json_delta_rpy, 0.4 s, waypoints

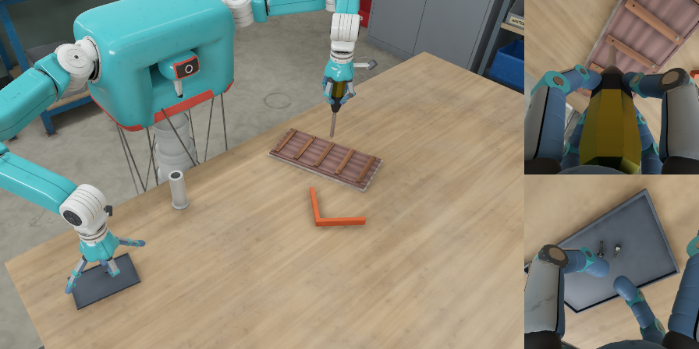R 449 -451 28, 0 0 -100, 100 5 0, 11, tips 0 -12 111, 94 0 110, 0 12 111, -96 0 109. L 471 294 191, 1 0 -100, 100 8 1, 26, tips 0 21 120, 21 0 121, 0 -19 120, -19 0 120. Base. Camera 1157 -585 903, -55 48 -68, 66 75 0

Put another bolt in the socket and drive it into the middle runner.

{"right": {"position": {"x": -0.1, "y": -0.1, "z": 0.0}, "thumb": {"thumb_x": 0.0, "thumb_y": -0.1, "thumb_z": 0.0}, "index": {"index_x": 2.9, "index_y": 0.0, "index_z": -2.8}, "middle": {"middle_x": 0.0, "middle_y": 0.1, "middle_z": 0.0}, "ring": {"ring_x": -0.1, "ring_y": 0.0, "ring_z": -0.1}}, "left": {"position": {"x": 2.8, "y": 2.7, "z": -13.4}, "grip": 0.09, "thumb": {"thumb_x": 0.0, "thumb_y": -24.9, "thumb_z": -15.9}, "index": {"index_x": -37.0, "index_y": 5.0, "index_z": -29.0}, "middle": {"middle_x": -1.0, "middle_y": 33.0, "middle_z": -26.0}, "ring": {"ring_x": 36.0, "ring_y": 5.0, "ring_z": -29.0}}}
